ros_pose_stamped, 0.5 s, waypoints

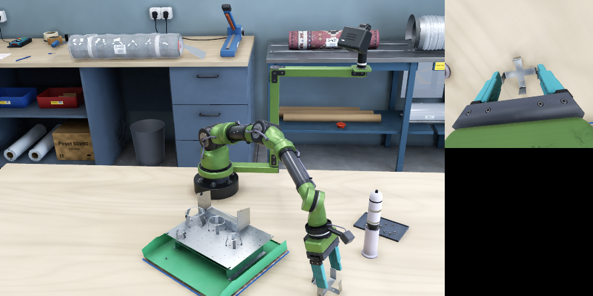R 519 376 47, 13 23 -96, 87 -50 0, 76. Camera 1553 246 907, -90 -13 -42, -12 99 -4
pose: {position: {x: 0.5195, y: 0.3760, z: 0.0466}, orientation: {x: -0.858, y: -0.496, z: -0.116, w: 0.066}}
gripper: {position: 0.0763}

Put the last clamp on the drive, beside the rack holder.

pose: {position: {x: 0.5143, y: 0.3668, z: 0.0773}, orientation: {x: -0.859, y: -0.494, z: -0.116, w: 0.066}}
gripper: {position: 0.0663}
